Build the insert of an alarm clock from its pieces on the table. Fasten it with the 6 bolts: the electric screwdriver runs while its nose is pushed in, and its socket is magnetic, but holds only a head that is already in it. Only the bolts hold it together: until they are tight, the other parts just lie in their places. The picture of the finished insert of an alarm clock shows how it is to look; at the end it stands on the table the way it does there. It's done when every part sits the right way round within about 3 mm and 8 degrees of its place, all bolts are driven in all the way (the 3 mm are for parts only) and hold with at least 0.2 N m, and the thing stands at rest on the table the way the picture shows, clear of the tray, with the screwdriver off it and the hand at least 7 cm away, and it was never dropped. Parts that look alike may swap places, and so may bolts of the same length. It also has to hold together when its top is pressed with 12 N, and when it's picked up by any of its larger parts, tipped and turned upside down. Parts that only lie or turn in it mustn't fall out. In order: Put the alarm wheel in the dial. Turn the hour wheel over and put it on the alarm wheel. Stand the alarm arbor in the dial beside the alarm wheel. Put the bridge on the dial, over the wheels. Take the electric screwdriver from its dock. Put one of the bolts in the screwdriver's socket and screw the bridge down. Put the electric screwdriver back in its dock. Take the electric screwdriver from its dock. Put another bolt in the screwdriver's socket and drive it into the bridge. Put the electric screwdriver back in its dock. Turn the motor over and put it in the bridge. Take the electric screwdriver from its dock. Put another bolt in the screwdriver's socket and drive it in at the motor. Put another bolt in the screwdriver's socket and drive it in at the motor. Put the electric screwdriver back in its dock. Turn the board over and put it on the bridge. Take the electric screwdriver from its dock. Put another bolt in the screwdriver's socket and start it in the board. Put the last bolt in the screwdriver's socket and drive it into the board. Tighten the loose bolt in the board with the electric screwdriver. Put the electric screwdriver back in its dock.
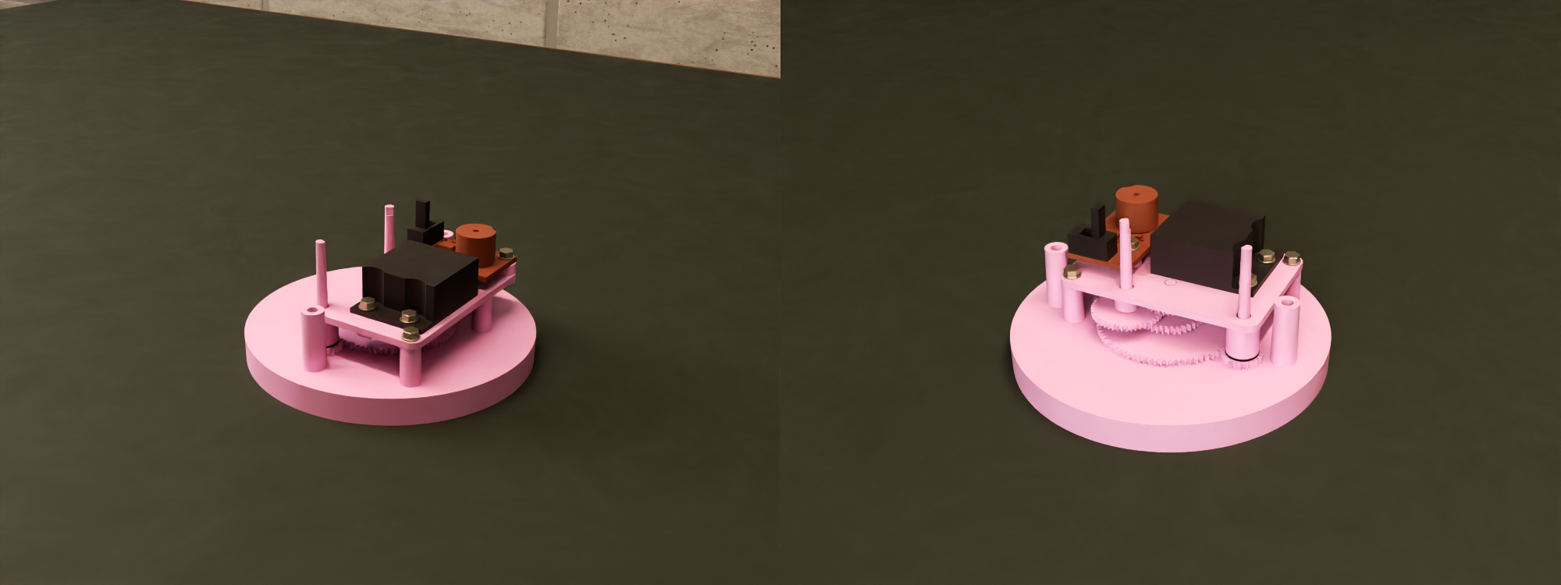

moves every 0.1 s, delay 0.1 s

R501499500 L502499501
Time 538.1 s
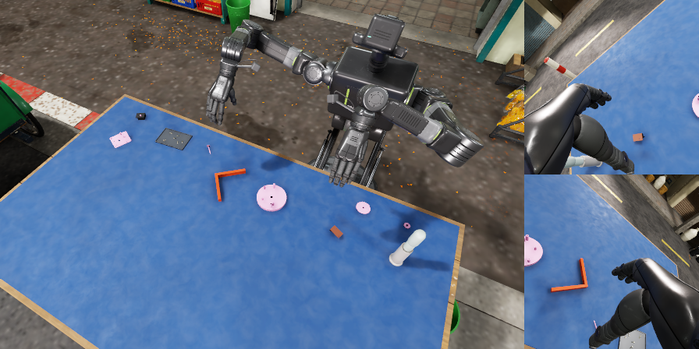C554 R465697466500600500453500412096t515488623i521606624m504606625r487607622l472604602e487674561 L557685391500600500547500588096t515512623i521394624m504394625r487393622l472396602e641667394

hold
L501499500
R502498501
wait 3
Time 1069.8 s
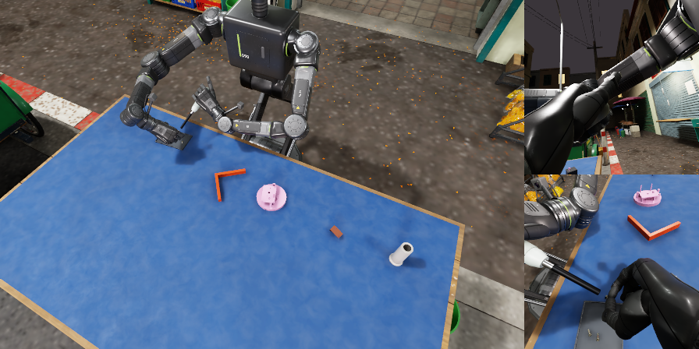C554 R406744485519580557582520446000t518538607i519551608m507544570r490541562l479540556e382699545 L431724533459528587547588494000t567405579i521455585m505464577r489467572l471455574e534722470

Rt500504498i501496498r500500499
Rt500507496i501494496m500500497r500500497l500501498
hold
Rm500500497r500500497l501501498
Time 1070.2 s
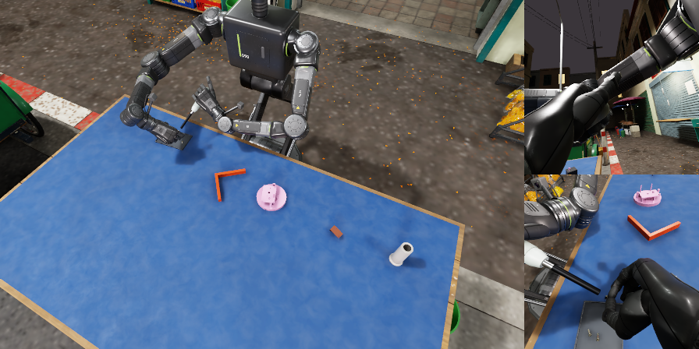C554 R406744485519580557582520446000t518538606i519551608m507544567r490541560l478541554e382699545 L431724533459528587547588494000t567405579i521455585m505464577r489466572l471455574e534722470

Rm500500497r500501497l500501498
Rm500500497
Rr500501498l500500498
Rm500501498r500501498l500500498
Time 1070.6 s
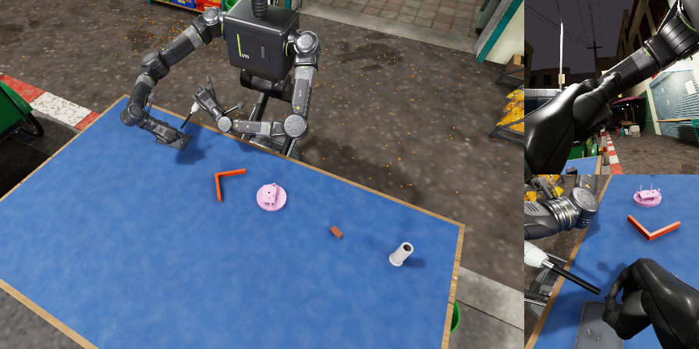C554 R406744485519580557582520446000t518538606i519551608m507544564r490542557l478541551e382699545 L431724533459528587547588494000t567405579i521455585m505464577r489466572l471455574e534722470

hold
hold
hold
hold
Rr499501500
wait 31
L499500498
L496502496
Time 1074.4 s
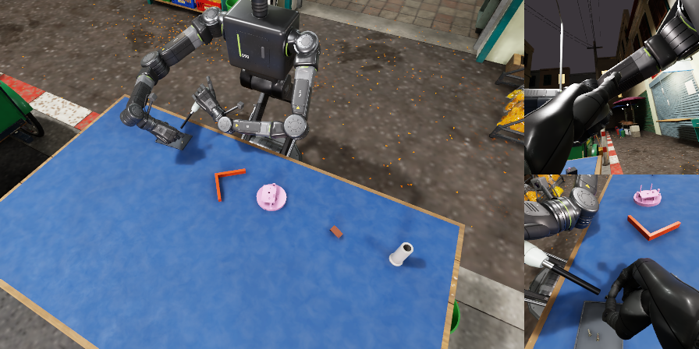C554 R406744485519580557582520446000t518538606i519551608m507545563r490543556l478542551e382699545 L431725532459528587547588494000t567405579i521455585m505464577r489467572l471455574e533722470

L496502496
L499500498
L500499499
L501499499
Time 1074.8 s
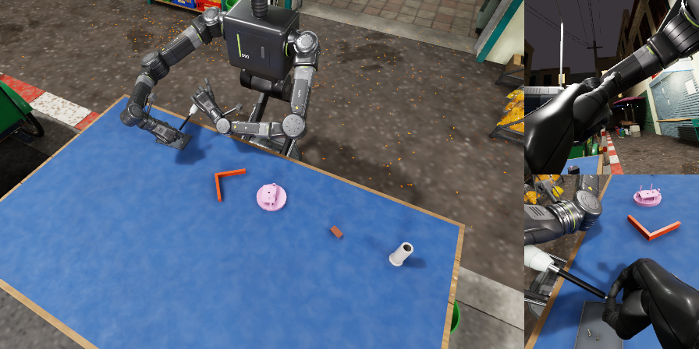C554 R406744485519580557582520446000t518538606i519551608m507545563r490543556l478542551e382699545 L430726531459528587547588494000t567405579i521455585m505464577r489467572l471455574e532722470

L501499499
hold
L501499500
Li500501495
hold
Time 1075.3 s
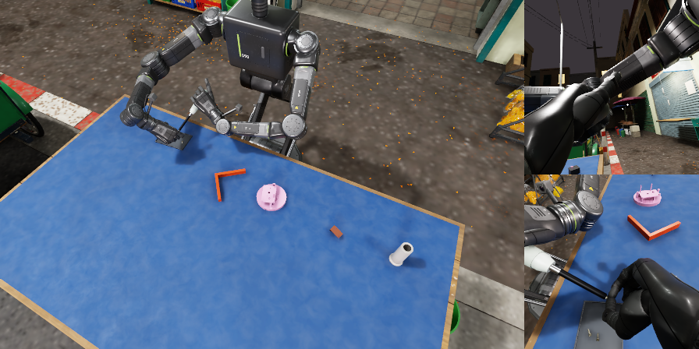C554 R406744485519580557582520446000t518538606i519551608m507545563r490543556l478542551e382699545 L430726531459528587547588494000t567405579i521455585m505464577r489467572l471455574e532722470

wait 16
L502499500497502497500
L502500500495503494500
L503500499494504493500
L503500498494505494500
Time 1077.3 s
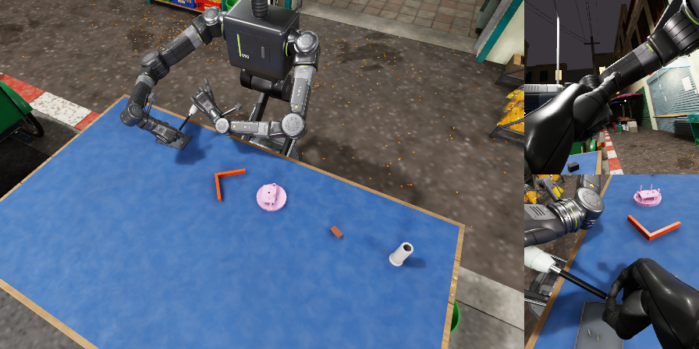C554 R406744485519580557582520446000t518538606i519551608m507545563r490543556l478542551e382699545 L430727531464535587553584488000t567405579i521455585m505464577r489467572l471455574e531717467

L504500498494504494500
L504501499494504494500
L504501499494504493500r500500495
L504500499494504493500
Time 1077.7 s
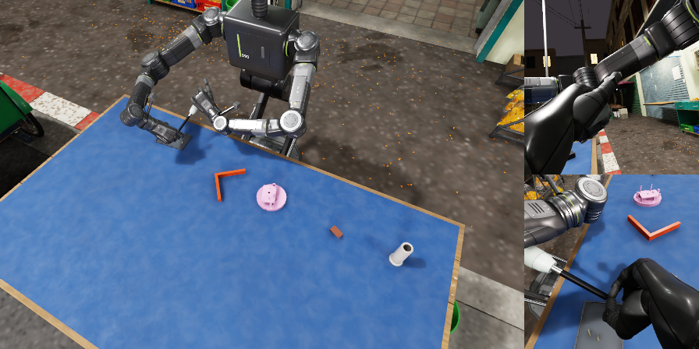C554 R406744485519580557582520446000t518538606i519551608m507545563r490543556l478542551e382699545 L431728530472543586558579479000t567405579i521455585m505464577r489467572l471455574e528709463

L504500499494504493500
L504500499494504493500
L503500499494504493500
L503499499494504494500
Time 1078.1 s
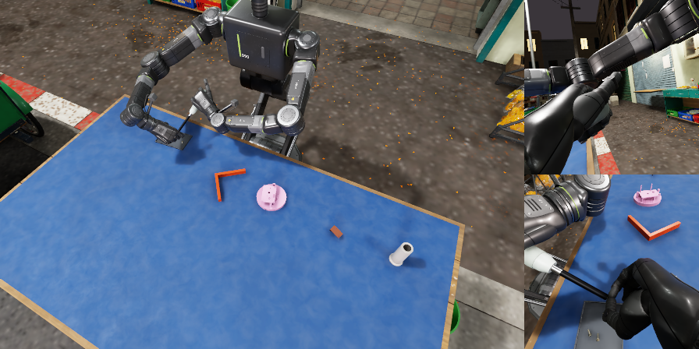C554 R406744485519580557582520446000t518539606i519551608m507545563r490543556l478542551e382699545 L433729529483552583564570469000t567405579i521455585m505464576r489467572l471455574e525701461

L503500499494504494500
L504499499494504493500
L504499499494504493500
L504499499494504494500
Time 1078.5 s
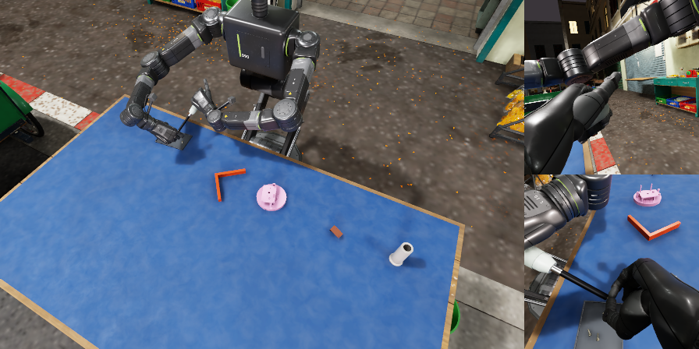C554 R406744485519580557582520446000t518539606i519551608m507545563r490543556l478542551e382699545 L434729529495561579568560458000t567405579i521455585m505464576r489467572l471455574e521693459

hold
hold
hold
hold
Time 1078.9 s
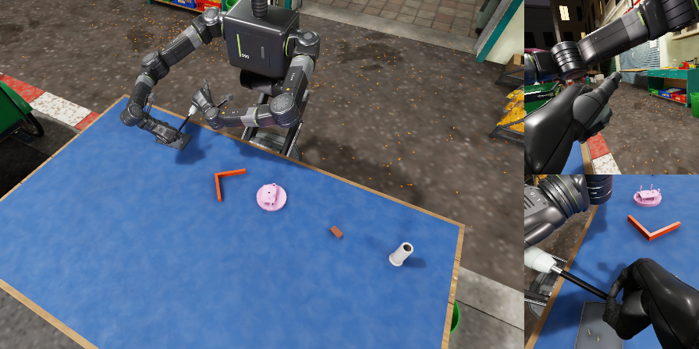C554 R406744485519580557582520446000t518539606i519551608m507545563r490543556l478542551e382699545 L435730528498563577569557455000t567405579i521455585m505464576r489467572l471455574e520690459

hold
L501498500
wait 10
Rt501506497
Rt501505497i501496497
Rt501504498i501496498l500500501
Ri501497498m500500501r500499501l501500501
Rt500503499m500499502r500499502l501499502
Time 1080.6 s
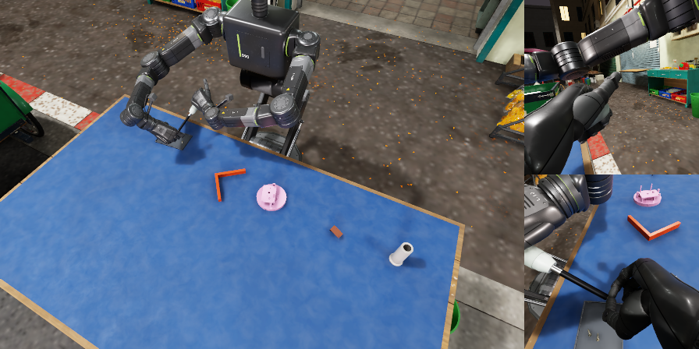C554 R406744485519580557582520446000t518539606i520551608m507545563r490543556l478542551e382699545 L435730528498563577569557456000t567405579i521455585m505464576r489467572l471455574e520690459

Rm500499503r500499503l501499502
Rt500502499i500498499m500499503l501499502
Rm500500503r500499502l500500502
Rr500499502l500500502
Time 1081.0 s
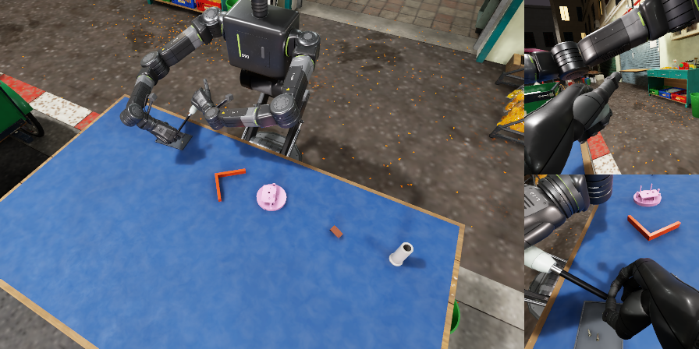C554 R406744485519580557582520446000t518539606i520551608m507544567r490542560l478540554e382699545 L435730528498563577569557455000t567405579i521455585m505464576r489467572l471455574e520690459

Rm500500502
L502498501
Rm500500502r500500501l501499501 L503497502
L504496503
L505496504
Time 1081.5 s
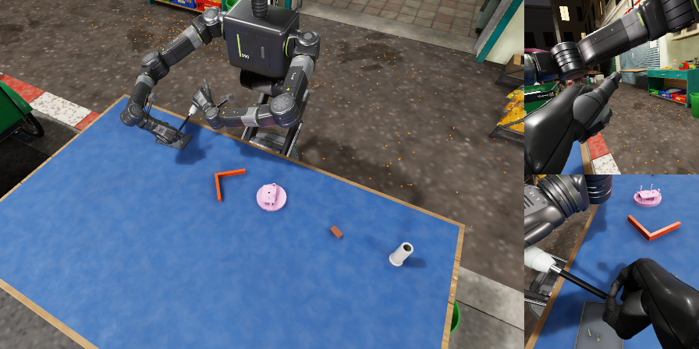C554 R406744485519580557582520446000t518539606i520551608m507544569r490541561l479540556e382699545 L435729529498563578569557456000t567405579i521455585m505464576r489467572l471455574e521690459

L504496505
L503497504
L503497503
L503498502
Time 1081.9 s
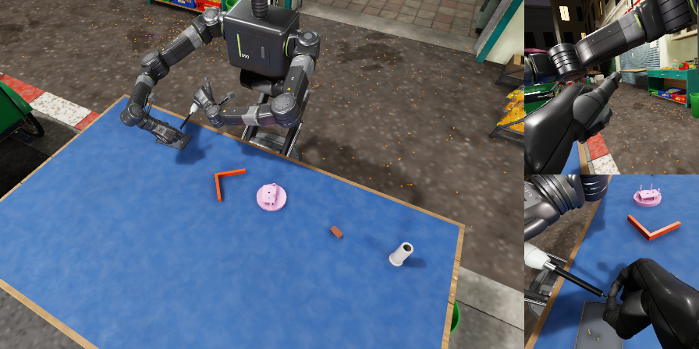C554 R406744485519580557581520446000t518539606i520550608m507544570r490541562l479539556e382699545 L436728530498563577569557456000t567405579i521455585m505464576r489467572l471455574e521689458

Ri500499499
Rr500500501
hold
hold
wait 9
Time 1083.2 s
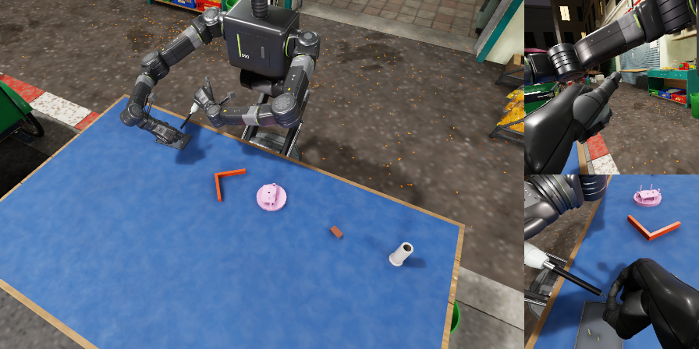C554 R406744485519580557582520446000t518539606i519551608m507544570r490541562l479539556e382699545 L436728531498563578569557456000t567405579i521455585m505464576r489467572l471455574e521689458

hold
hold
hold
hold
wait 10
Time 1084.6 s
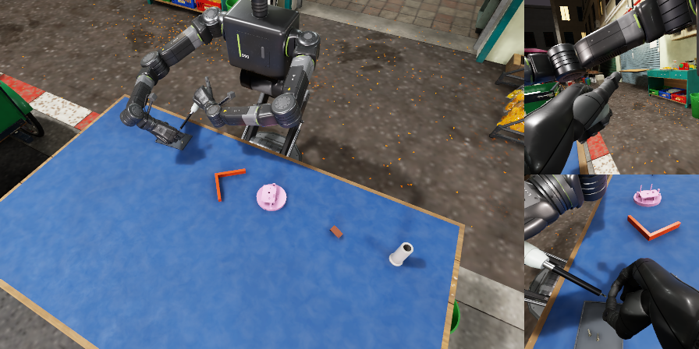C554 R406744485519580557582520446000t518539606i519551608m507544570r490541562l479539556e382699545 L436728531498563578569557456000t567405579i521455585m505464576r489467572l471455574e521689458

hold
hold
hold
hold
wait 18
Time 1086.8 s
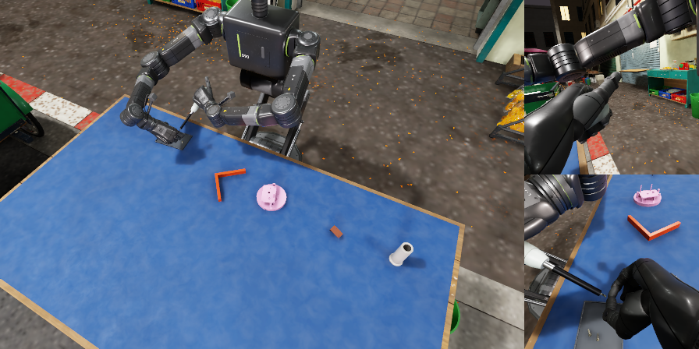C554 R406744485519580557582520446000t518539606i519551608m507544570r490541562l479539556e382699545 L436728531498563578569557456000t567405579i521455585m505464576r489467572l471455574e521689458

hold
hold
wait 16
Rt500506497i501494496 L502497501
R501497500t501513493i502488492m500500499r500500498l500501499 L503496502
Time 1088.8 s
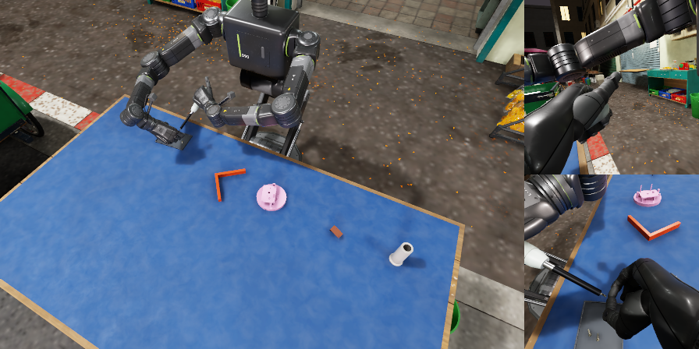C554 R406744485519580557582520446000t518539606i519551608m507544570r490541562l479539556e382699545 L436728531498563578569557456000t567405579i521455585m505464576r489467572l471455574e521689458

R500495499t503519487i504484487m500500497r500500497l500501498 L504495504
R500493497i504484487 L505495505
R500491495t503519487m500500497r500501497l500501498 L507494507
R499489492r500500498 L508493508
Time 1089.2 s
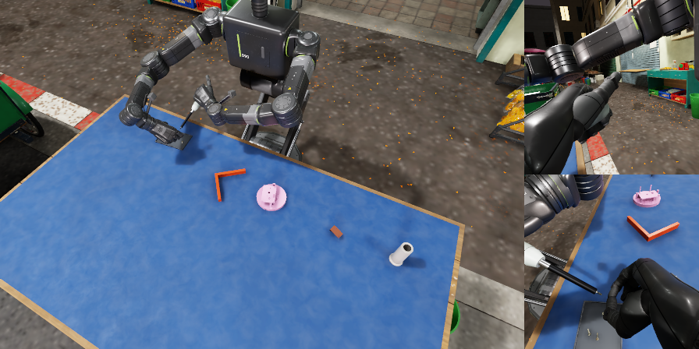C554 R405742484519580557582520446000t518541606i520550607m507544567r490541560l479540554e382698543 L438727532498563577569557456000t567405579i521455585m505464576r489467572l471455574e522688458

R502491491499501500500t502515495i502487495r500500499l500500499e503492492 L509493503500499500500
R507496492499502500500t502493514i497510515m499500502r500500502l500500502 L509493493502498500500
R514499490498504500500t498462519i495544519m499497505r500499507l501498505 L512493481504496500500
R520501484497506499500t497451513i496551513m499500508r500499506l500499504 L516492472507494499500
